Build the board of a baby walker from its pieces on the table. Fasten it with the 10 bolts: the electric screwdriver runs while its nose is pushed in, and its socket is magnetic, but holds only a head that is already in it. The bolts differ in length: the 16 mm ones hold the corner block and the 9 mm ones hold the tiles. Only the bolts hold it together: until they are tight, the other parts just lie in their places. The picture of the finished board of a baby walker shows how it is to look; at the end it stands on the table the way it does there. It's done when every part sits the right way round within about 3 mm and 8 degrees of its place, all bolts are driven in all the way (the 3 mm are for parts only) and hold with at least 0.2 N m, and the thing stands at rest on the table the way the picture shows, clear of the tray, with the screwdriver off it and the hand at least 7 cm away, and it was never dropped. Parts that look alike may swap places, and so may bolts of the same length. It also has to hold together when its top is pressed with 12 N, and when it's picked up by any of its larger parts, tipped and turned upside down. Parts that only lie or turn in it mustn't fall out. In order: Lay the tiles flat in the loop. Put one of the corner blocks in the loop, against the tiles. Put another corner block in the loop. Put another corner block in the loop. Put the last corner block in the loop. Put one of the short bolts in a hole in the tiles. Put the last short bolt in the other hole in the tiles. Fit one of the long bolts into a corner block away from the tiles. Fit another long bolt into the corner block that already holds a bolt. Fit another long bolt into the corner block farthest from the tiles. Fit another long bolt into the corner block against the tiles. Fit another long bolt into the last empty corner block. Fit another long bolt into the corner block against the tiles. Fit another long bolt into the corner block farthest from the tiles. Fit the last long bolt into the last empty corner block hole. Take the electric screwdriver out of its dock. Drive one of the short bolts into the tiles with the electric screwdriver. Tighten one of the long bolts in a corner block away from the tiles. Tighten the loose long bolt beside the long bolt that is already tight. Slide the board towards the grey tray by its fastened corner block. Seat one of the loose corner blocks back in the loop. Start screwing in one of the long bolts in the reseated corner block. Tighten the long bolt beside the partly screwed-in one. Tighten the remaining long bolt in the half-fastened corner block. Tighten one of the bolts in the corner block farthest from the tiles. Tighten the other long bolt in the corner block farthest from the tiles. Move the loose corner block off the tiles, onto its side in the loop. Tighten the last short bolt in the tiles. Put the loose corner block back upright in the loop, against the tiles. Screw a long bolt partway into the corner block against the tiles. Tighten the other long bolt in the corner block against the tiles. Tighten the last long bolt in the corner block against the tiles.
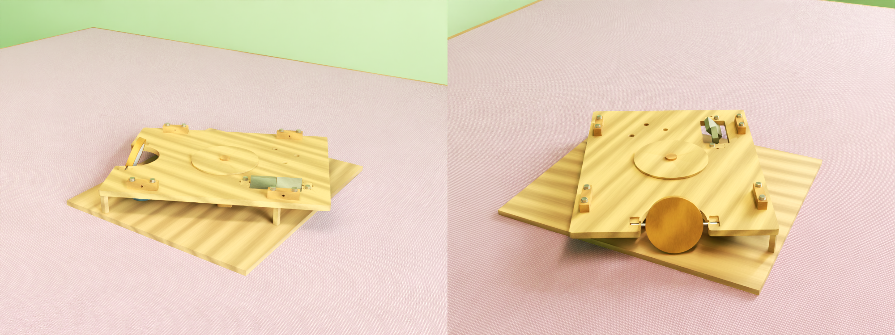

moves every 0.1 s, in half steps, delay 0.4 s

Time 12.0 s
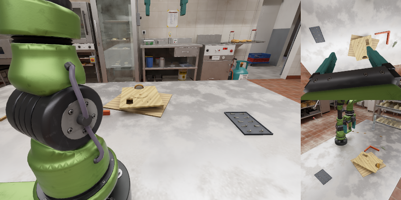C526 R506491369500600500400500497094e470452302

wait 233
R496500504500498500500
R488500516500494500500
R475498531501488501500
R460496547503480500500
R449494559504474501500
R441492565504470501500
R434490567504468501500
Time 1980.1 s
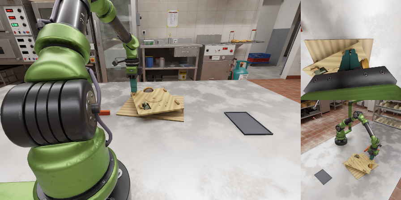C526 R473570415500600500508500600006e454478348

R500500500500490500500
R500500500500474500500
R501500501500454500500
R502500504500436500500
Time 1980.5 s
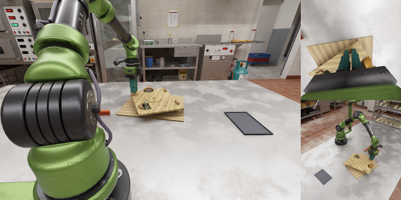C526 R473570415500600500518500598011e453478348

R500500506500426500500
R500500506500422500500
R499500504500422500500
R499500504500422500500
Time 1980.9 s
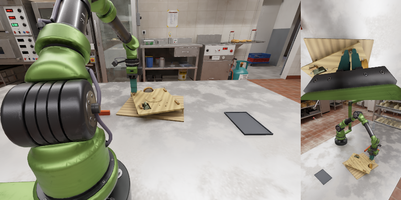C526 R473570415500600500494500600011e455478348

R497500503500424500500
R496500502500424500500
R496500502500422500500
R497500503500422500500
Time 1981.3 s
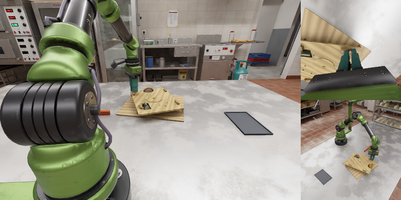C526 R473570416500600500441500580011e459477348

R496498502500422500500
R497498500500422500500
R496500499500422500500
R496500499500424500500
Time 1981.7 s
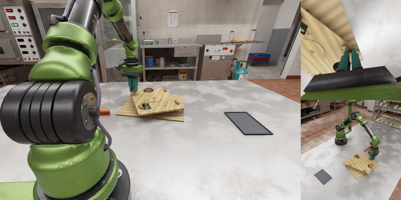C526 R472570417500600500406500535011e463477348

R499498499500424500500
R499498499500422500500
R497500497500422500500
R494500497500422500500
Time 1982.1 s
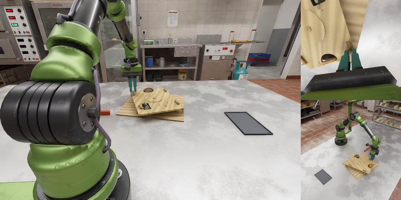C526 R472570417500600500402500479011e467477348

R496500496500422500500
R498500496500424500500
R498500496501424499500
R500500497501422499500
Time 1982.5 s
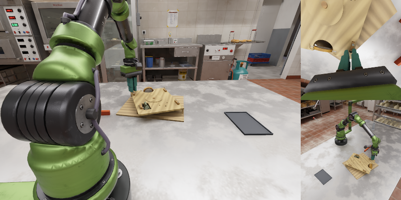C526 R471570416500600500429500429011e470477347

R501500496500422500500
R500500494497422500500
R501500496499422499500
R500500497500424500500
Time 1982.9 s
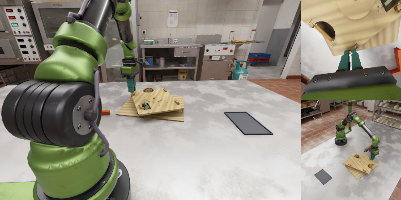C526 R470570415500600501479501402011e473476346

R501500496500434500500
R500500497500448500500
R500500497500468500500
R501500499500486500500
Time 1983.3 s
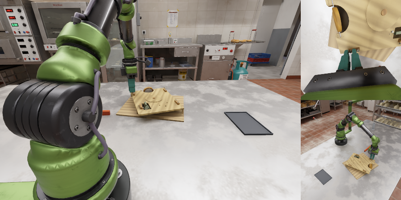C526 R471570415501600500536500407011e477477346

hold
hold
hold
hold
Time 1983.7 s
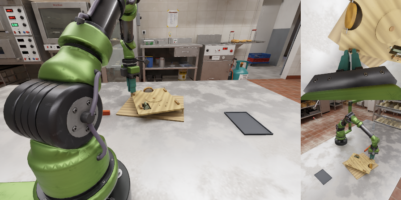C526 R471570414500600500564500423011e479477345

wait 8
R500500500500500500497
R500500500500500500508
hold
hold
R500500500500500500497
R500500500500500500497
hold
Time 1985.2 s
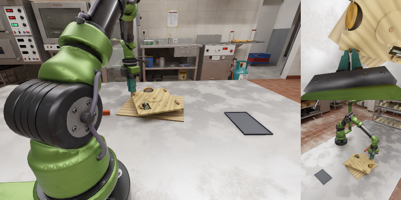C526 R471570414500600500564500423011e480477345

hold
R499500501500508500500
R499500501500524500500
R499500501500544500500
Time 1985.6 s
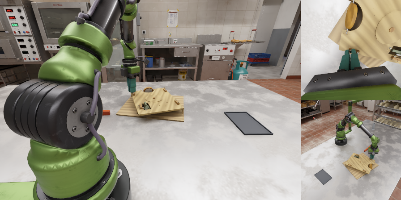C526 R471570414500600500564500423006e480477345

R499500501500562500500
R500502503500574500500
R500502503500578500500
R500502503500578500500
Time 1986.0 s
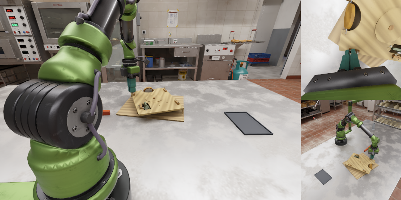C526 R471570414501600500558500419006e479477345

R502502504500578500500
R502502504500578500500
R500502506500578500500
R503502506500578500500
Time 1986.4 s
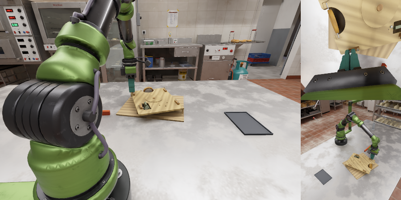C526 R470570415500600500511500401006e476476346

R503502506500576500500
R503502506500576500500
R504502504500578500500
R504502504501578499500
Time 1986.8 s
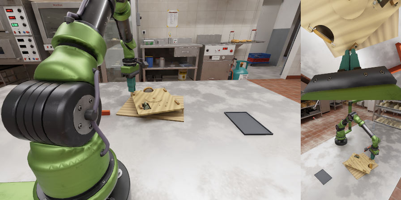C526 R471570416500600500455500411006e472476347

R503502503501576499500
R503500503501576499500
R503502503501578501500
R504502501501578501500
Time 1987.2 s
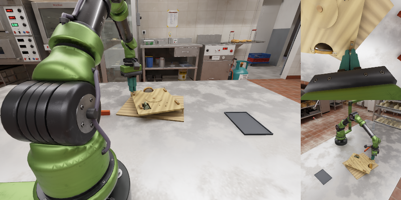C526 R471570416500600499414500449006e469477348

R504502501500578500500
R504502501501578499500
R503502500501576499500
R504502498503576500500
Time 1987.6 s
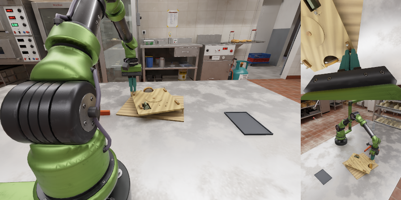C526 R472570417500600500400500504006e465477348

R504502498501578501500
R504502498500578500500
R503502497500578500500
R503502497501578499500
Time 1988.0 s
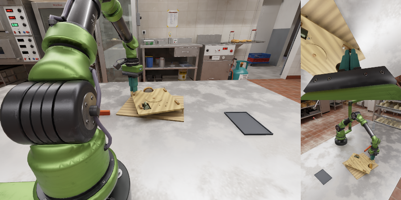C526 R473570416500600499418501558006e462477348

R503502497501578499500
R501502496500568500500
R501502499500554500500
R501502499500534500505
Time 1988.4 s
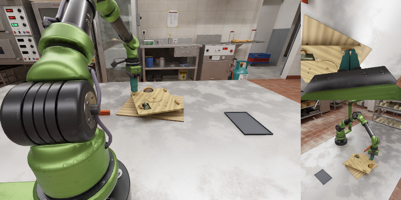C526 R473570416499600500463500593006e458477348

R500502500501514499500
hold
hold
hold
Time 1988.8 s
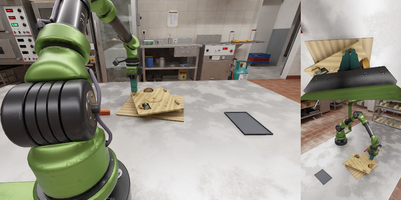C526 R474570415499600500512500599006e454478348

R500500500
R500500500500492500500
R500498500500476500500
R500498503500456500500
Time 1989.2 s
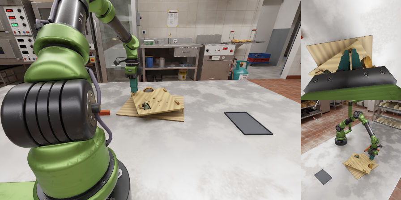C526 R474570415500600500518500598011e453478348

R499500504500438500500
R499500504500426500500
R499500504500422500500
R499500504500422500500
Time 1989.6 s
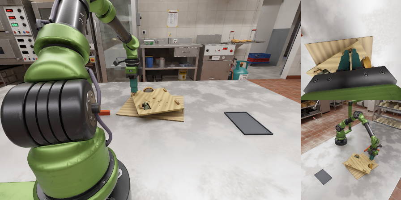C526 R474570415500600500514500599011e454478348

R499500501499422499500
R499500501499424499500
R496500502500424500500
R496500502500422500500
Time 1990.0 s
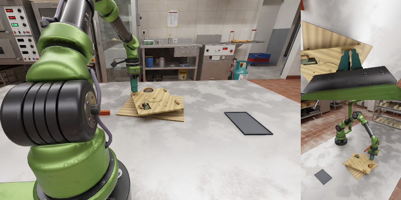C526 R473570416500600500467500594011e458477348

R497502503500422500500
R497502503500422500500
R497502500500422500500
R496500499500422500500
